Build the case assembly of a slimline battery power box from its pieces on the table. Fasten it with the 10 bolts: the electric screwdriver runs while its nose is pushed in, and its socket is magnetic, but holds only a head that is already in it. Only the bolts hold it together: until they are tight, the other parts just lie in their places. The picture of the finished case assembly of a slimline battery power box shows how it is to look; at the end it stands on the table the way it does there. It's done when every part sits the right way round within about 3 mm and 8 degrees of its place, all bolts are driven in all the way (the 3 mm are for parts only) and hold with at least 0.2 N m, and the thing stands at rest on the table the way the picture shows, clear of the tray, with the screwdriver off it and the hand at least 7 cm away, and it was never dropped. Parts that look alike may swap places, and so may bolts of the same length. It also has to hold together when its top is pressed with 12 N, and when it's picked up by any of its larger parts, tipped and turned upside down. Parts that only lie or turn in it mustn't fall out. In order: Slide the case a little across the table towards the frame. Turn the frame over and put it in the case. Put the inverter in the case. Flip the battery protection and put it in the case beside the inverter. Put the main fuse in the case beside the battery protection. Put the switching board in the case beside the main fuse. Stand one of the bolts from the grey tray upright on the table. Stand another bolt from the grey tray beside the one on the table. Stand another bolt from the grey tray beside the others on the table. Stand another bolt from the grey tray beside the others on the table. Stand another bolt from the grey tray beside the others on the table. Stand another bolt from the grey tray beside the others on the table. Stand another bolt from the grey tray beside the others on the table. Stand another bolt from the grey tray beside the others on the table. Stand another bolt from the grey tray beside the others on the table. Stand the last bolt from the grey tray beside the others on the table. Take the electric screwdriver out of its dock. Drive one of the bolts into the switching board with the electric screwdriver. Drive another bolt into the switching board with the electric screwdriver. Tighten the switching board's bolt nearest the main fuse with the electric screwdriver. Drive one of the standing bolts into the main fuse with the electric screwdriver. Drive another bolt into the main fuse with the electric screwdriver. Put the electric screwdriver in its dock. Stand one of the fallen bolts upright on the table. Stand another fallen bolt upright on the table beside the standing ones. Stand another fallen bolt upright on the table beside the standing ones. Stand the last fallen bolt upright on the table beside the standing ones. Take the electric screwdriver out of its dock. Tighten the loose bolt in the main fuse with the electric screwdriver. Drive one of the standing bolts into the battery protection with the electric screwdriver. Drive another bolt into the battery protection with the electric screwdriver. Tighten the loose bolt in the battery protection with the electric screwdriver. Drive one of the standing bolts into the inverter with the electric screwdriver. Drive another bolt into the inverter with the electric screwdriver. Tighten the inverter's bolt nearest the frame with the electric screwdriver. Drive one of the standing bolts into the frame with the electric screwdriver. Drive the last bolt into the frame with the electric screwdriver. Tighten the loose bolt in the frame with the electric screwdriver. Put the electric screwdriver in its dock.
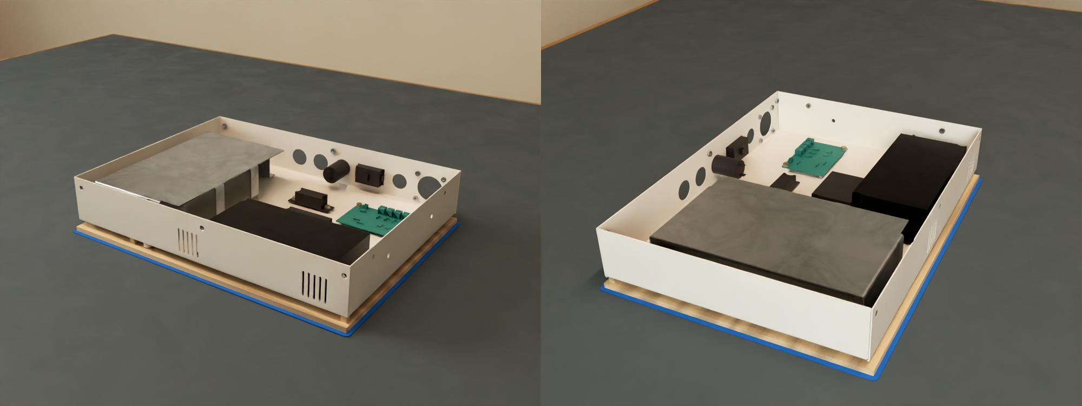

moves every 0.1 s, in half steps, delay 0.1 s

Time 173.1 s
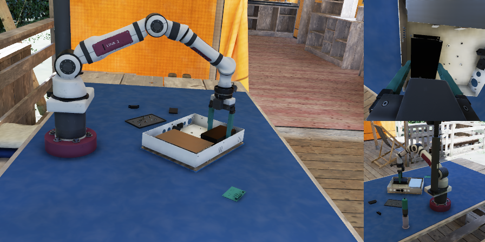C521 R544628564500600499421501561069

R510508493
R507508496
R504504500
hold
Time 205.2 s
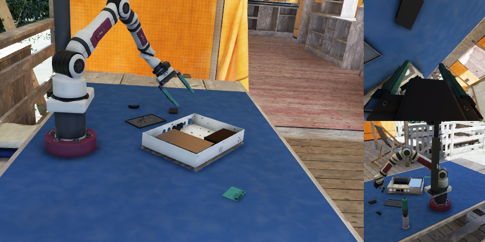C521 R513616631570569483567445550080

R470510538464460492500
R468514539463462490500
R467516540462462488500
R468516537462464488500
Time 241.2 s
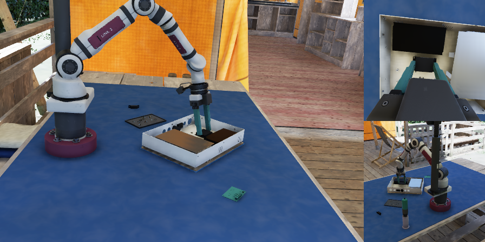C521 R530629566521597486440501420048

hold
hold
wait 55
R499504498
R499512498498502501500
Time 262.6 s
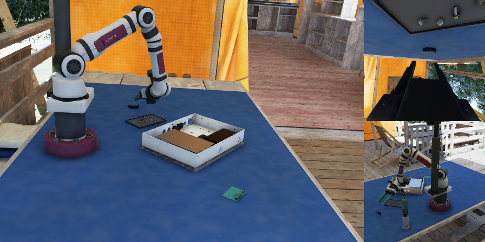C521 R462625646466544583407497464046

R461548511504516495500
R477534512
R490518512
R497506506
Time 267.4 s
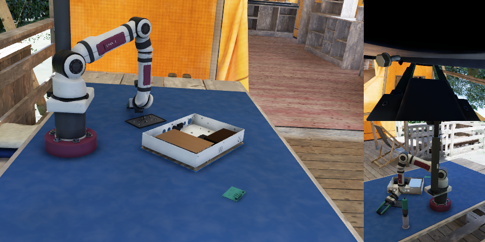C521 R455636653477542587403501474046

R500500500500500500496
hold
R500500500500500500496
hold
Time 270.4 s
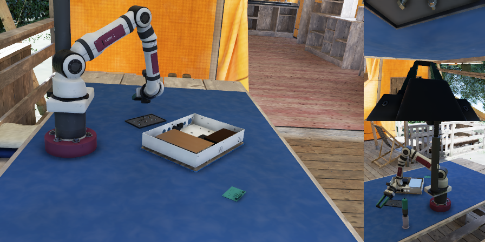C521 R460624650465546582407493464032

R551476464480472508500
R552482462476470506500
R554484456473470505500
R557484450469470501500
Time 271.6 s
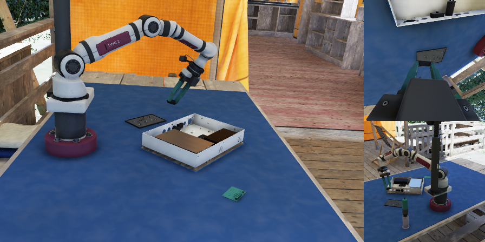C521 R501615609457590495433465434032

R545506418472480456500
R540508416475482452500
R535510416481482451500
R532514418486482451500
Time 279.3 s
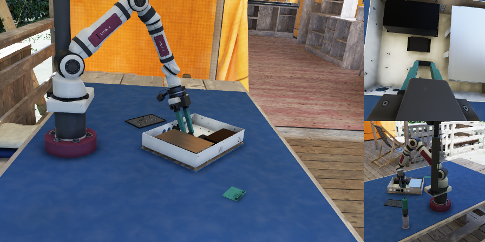C521 R516633570534590475439501421032

R500502500
hold
hold
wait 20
R500502500501500502515
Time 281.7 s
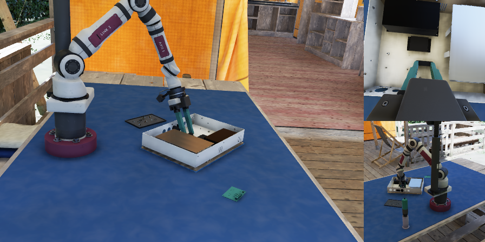C521 R516634571534590475439501421032

R500502500501500502509
hold
hold
hold
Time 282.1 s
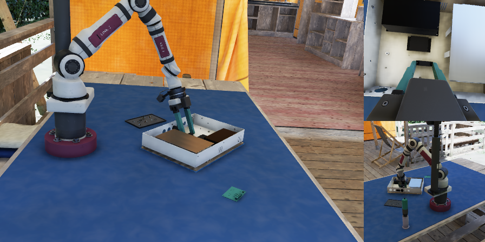C521 R516634571534591475439501421041

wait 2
R496494502
R495486503
R493480504
R494480505
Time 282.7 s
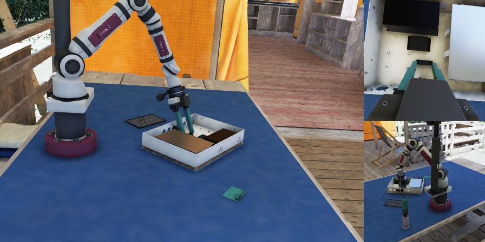C521 R515632571534591475439501421041

R495488503
R498496501
hold
hold
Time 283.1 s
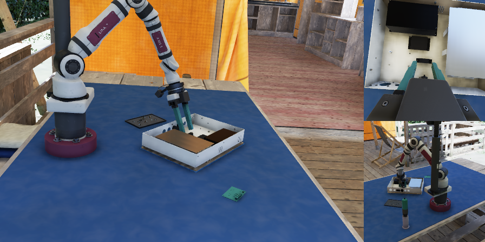C521 R514630572534591475439501421041

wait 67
R500496500
R500488500
R500470500
R499452498
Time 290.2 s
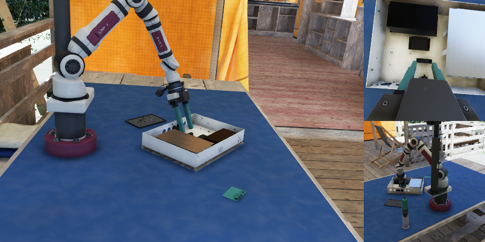C521 R515629572534591475439501421041

R500444478499500503500
R503446444500500509540
R517460421500498513500
R536482413501498515500
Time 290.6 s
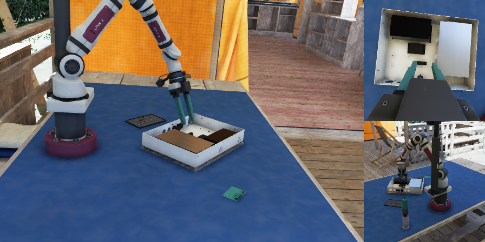C521 R515616564530592476440499420043

R547498408504498516500
R548508407503498514500
R548512407504498512500
R548512405505498509500
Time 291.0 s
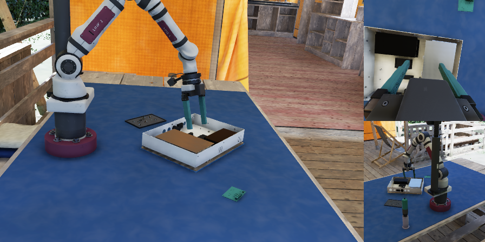C521 R524616544519596480442494419080

R546512402505498509500
R542516399505498509500
R538522399505496506500
R534524397506496503500
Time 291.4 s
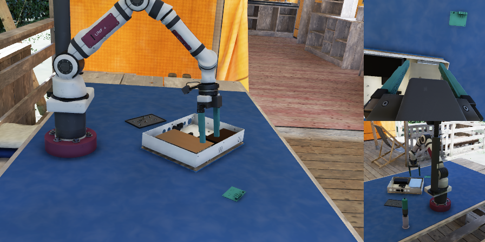C521 R533619526512598485443494418080

R533524395506498503500
R529526395505498502500
R527530396505498502500
R529536399505498502500
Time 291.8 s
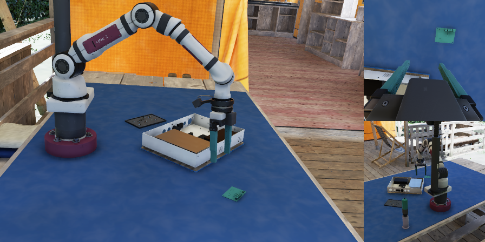C521 R539624503508599491445497416080

R530538410503498501500
R531538425502498499500
R525534449
R516528474499500498500
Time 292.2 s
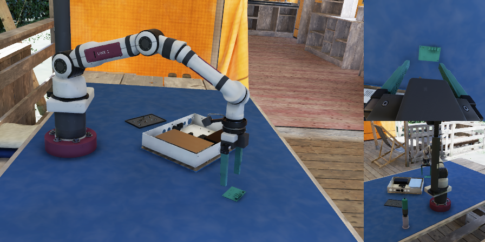C521 R546632483506600496446500416080

R508520489
hold
hold
hold
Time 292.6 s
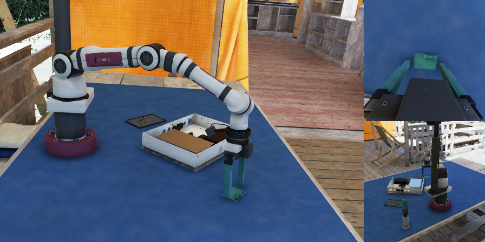C521 R547635481507600496446500416080

hold
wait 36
R500502500
R504508495
R508514489499500498500
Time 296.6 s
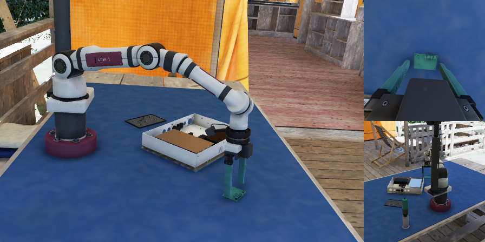C521 R547636481507600496446500416080

R504516491
R503512496
R502506499
hold
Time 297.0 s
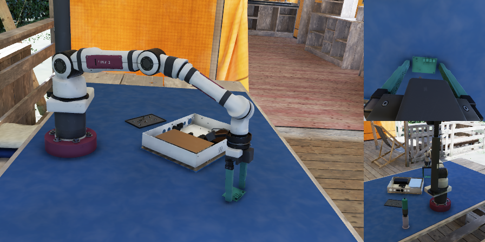C521 R549638480508600495446500416080

hold
R500502500500502500497
hold
R500502500498500501497
hold
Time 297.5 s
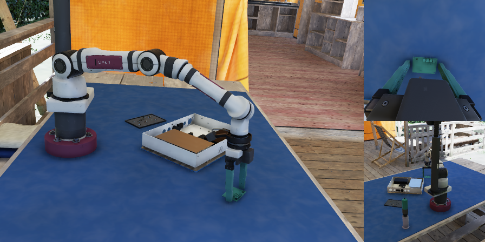C521 R549639480508600496446500416077

R499502498500500500497
hold
R499502498498500501497
hold
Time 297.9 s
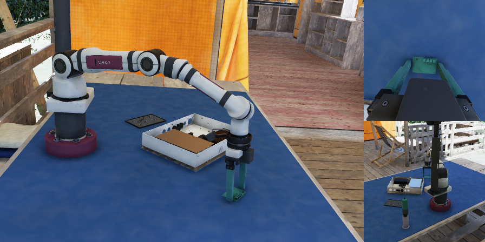C521 R549639480508600496446501416072

R500502500500500500497
hold
R499502498498500501497
hold
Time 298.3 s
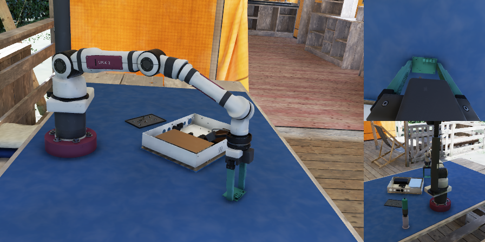C521 R549639480508600496446501416066

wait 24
R499500498
R499496498
R500490500
R500484500
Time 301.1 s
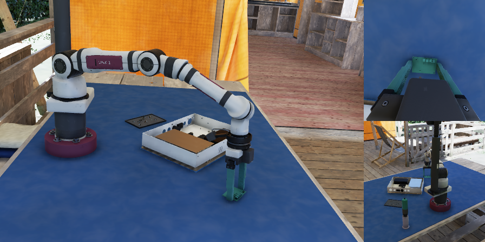C521 R549638480507600495446500416066

R501476502500498500500
R502462512500492500500
R505452527501482502500
R507450548499464503500
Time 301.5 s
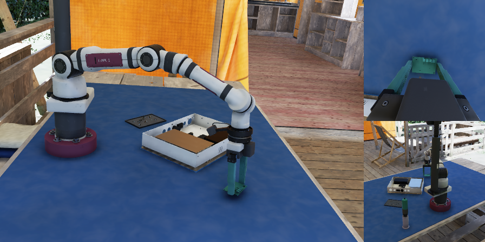C521 R549633481508600495448500414066

R510456567499450503500
R508466577500446504500
R507472578500444504500
R507478578502442504500
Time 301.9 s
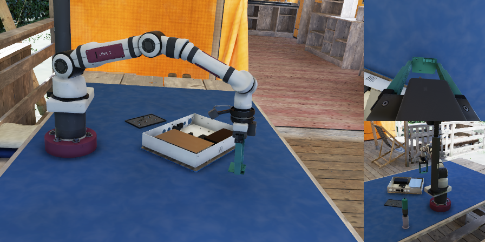C521 R551623494507600497479498402066

R504482577502444504500
R501484576501444502500
R499488575501444502500
R498490573501444502500
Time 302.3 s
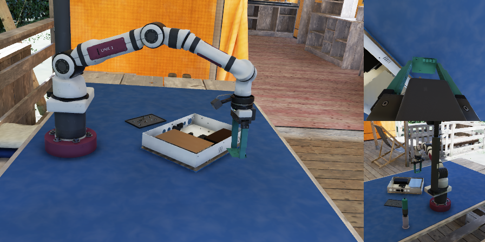C521 R552619510505600500523498403066

R495490573502444504500
R491490573501444502500
R489494574501444502500
R488494572501444502500
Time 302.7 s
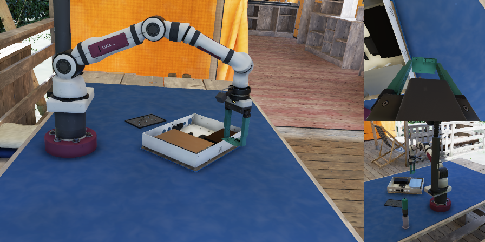C521 R551616529503600502566499425066

R485496571502444504500
R482498570504444503500
R481500567503444501500
R480502565503444501500
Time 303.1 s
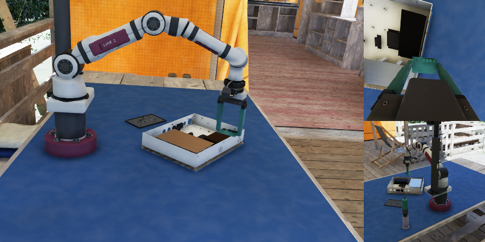C521 R549616542500600503589501455066

R479502567503444501500
R476502567503444501500
R474504563503444501500
R472506562503444501500
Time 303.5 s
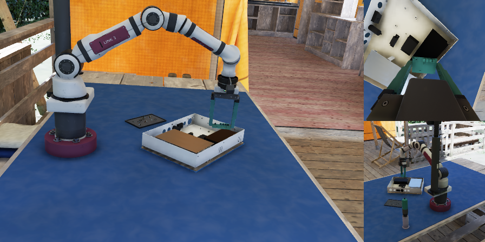C521 R544616557498600504600502497066

R470506563503444501500
R467508562503444501500
R465514559504444503500
R467520558504444503500
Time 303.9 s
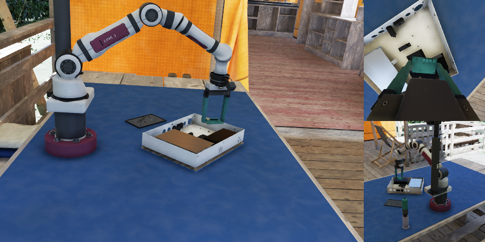C521 R538618571496600504592502539066

R468526555503446501500
R472540546504452500500
R476552537504462500500
R487546523503478501500
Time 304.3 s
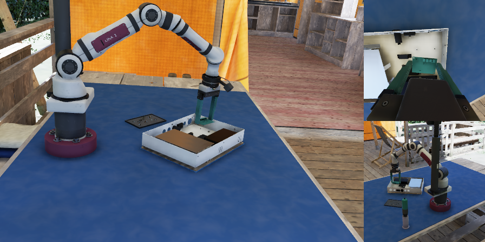C521 R531624583493600504569502573066

R493534508
R498518501
hold
hold
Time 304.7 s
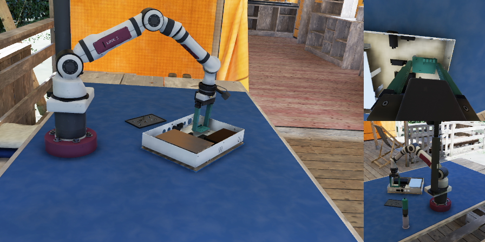C521 R529632587492600504561502579066

hold
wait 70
R500504500
R501510502499500498500
R499512503
